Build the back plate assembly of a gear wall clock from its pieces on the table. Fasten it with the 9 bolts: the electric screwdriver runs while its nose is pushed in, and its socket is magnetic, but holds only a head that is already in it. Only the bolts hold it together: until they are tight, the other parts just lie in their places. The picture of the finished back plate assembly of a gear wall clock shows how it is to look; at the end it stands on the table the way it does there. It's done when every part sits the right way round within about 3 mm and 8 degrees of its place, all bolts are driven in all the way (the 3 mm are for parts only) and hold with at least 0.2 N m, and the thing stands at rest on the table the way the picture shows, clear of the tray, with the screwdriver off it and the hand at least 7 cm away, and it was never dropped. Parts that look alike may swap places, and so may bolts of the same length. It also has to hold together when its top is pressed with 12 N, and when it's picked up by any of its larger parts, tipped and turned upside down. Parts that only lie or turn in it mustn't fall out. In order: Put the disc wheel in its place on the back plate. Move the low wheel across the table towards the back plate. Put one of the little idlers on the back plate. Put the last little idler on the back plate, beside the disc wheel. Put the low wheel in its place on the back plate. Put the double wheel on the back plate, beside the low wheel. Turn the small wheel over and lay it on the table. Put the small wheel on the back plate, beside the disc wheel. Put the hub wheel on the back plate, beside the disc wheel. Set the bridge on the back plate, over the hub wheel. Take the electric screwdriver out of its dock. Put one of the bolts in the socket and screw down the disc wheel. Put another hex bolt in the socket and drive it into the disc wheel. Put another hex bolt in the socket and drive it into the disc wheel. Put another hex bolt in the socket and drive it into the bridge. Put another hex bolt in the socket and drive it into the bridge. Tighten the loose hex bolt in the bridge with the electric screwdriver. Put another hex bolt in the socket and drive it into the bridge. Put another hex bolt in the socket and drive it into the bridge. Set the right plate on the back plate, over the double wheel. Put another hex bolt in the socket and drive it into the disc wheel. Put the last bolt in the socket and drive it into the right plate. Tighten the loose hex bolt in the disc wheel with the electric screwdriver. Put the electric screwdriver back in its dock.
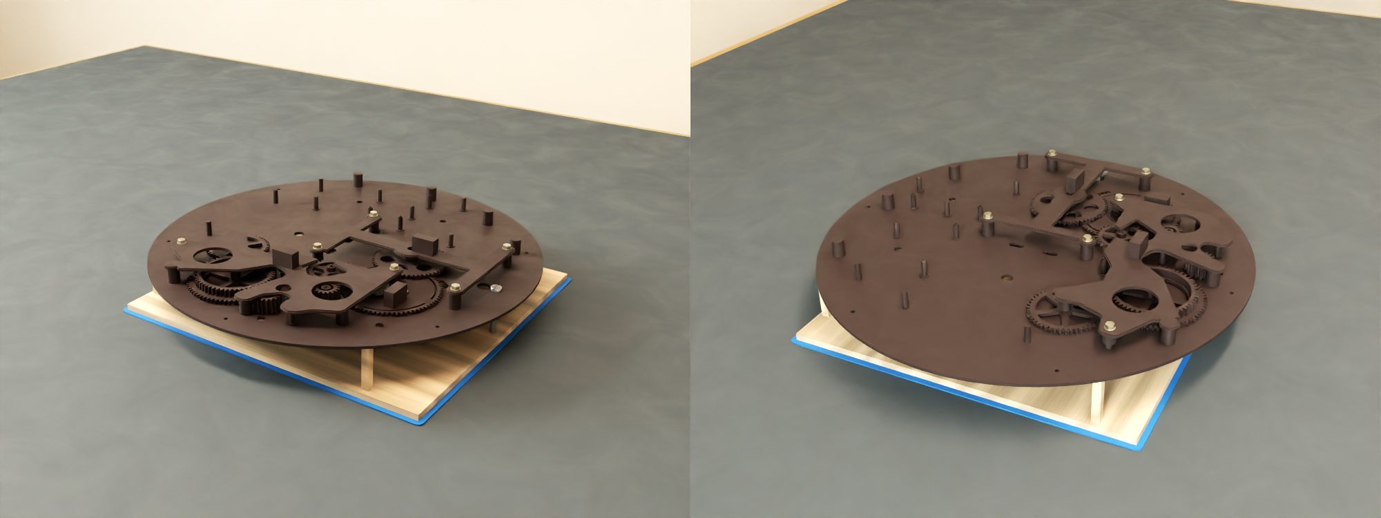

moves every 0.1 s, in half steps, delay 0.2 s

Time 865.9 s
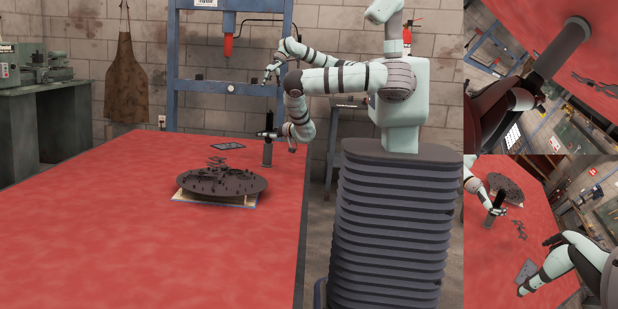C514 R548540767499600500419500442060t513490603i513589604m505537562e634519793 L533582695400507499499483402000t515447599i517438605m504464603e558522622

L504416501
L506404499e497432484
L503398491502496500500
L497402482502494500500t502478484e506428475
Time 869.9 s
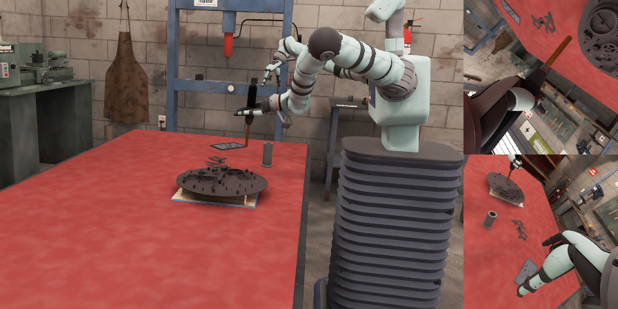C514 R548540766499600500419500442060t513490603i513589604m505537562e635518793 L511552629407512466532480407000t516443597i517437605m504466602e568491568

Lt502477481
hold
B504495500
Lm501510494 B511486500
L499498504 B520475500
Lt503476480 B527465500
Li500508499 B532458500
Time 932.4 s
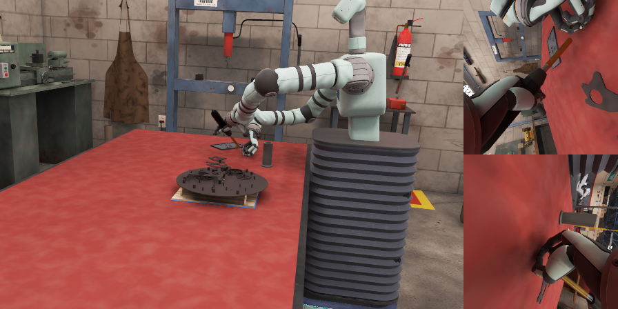C514 R521617736438575478545511411000t515534590i517545591m506538553e600576798 L491593719429569513494513401000t516442596i517437605m504469601e536527629

L511510506
hold
hold
L502496500
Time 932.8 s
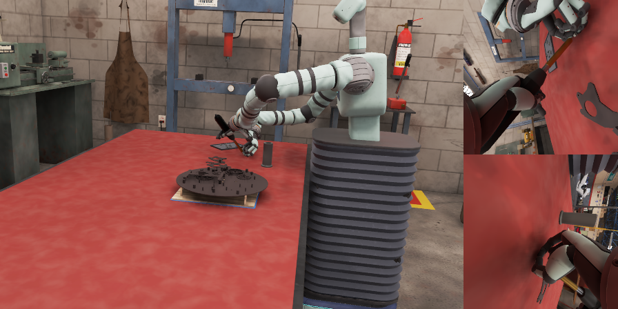C514 R521617736438575478545511411000t515534589i517545591m506538553e600576797 L493596721428568513494513401000t516442596i517437605m504469601e536531631

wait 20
Lm501506496
hold
hold
Lm501505497
hold
hold
hold
hold
hold
hold
L504500499
L506504499
L506504501
R502498500 L505502503
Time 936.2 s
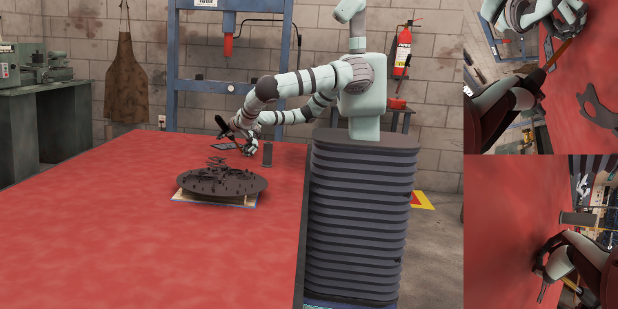C514 R521617736438575478545511411000t515534589i517545591m506538553e600576797 L493597721428569513494513401000t516442596i517437605m504469600e536532631

hold
Rt501504498
L504496499
hold
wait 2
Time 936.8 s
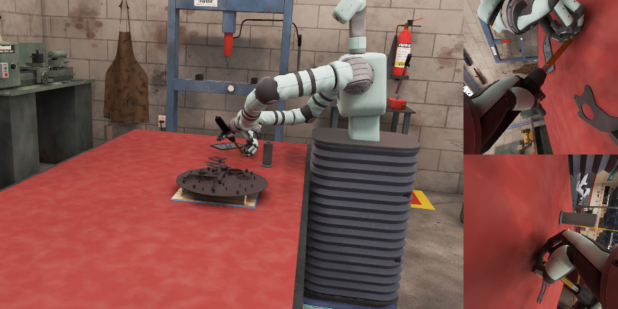C514 R521617736438575478545511411000t515534589i517545591m506538553e600576797 L494598722428569513494513401000t516442596i517437605m504469600e536533631

hold
hold
hold
hold
hold
hold
Lm500505498
hold
hold
Lm501506496
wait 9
Rt501506497i500495497
Rt502510494i501491494m500500501
Rt503512493i502489493
hold
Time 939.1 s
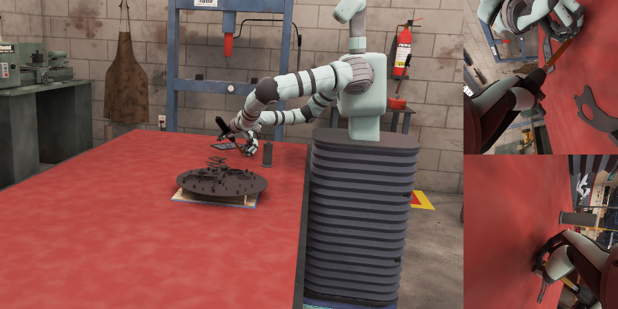C514 R521617736438575478545511411000t515534589i516545591m506538553e600576797 L494598722428569513494513401000t516442596i517437605m504468601e536533631

Rt502512493m500500499
hold
hold
hold
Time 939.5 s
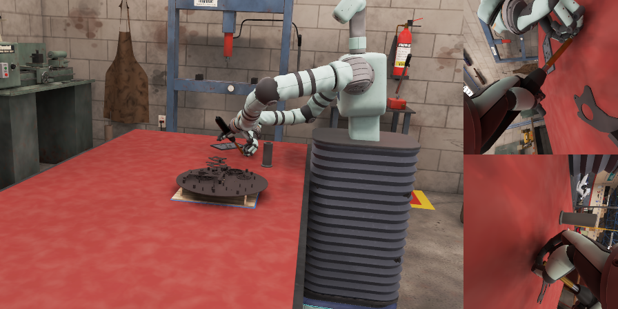C514 R521617736438575478545511411000t516535590i516545591m506538553e600576798 L494598722428568513494513401000t516442596i517437605m504468601e536533631

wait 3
L504496499
L506498499
hold
L504498499
L504500501
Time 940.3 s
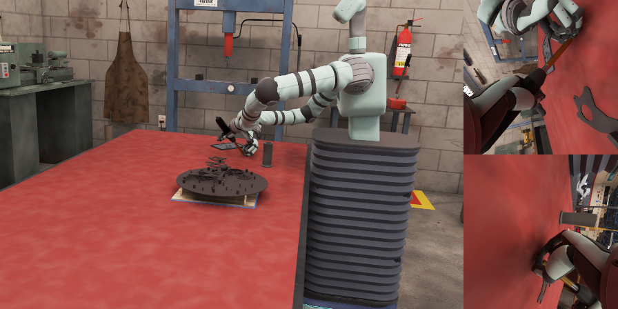C514 R521617736438575478545511411000t516535590i516545591m506538552e600576797 L494598722428568513494513401000t516442596i517437605m504468601e536533631

L506500501
L506500501
L507502503
L509502503t503478481
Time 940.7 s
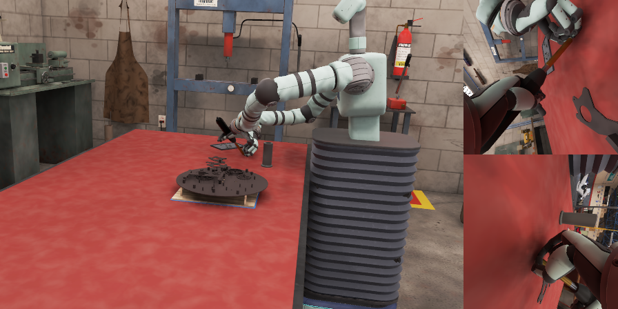C514 R521617736438575478545511411000t516535590i516545591m506538552e600576798 L495599722428569513494513401000t516442596i517437605m504468601e537534631

L511504502m501506496
L511504504
L511504504
L511504504
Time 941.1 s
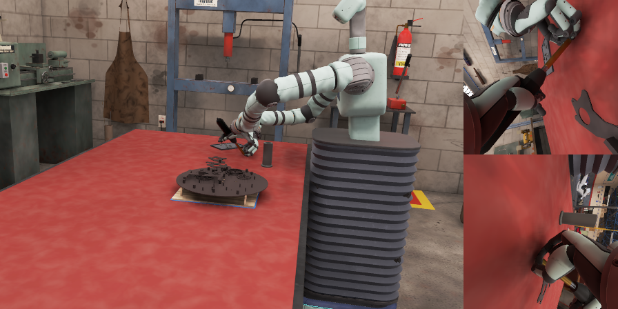C514 R521617736438575478545511411000t516535590i516545591m506538552e600576798 L496600723429569514494514401000t515442596i517437605m504469600e537535632

R500498498t501512493 Lm501505497
L509500505
hold
L507500503
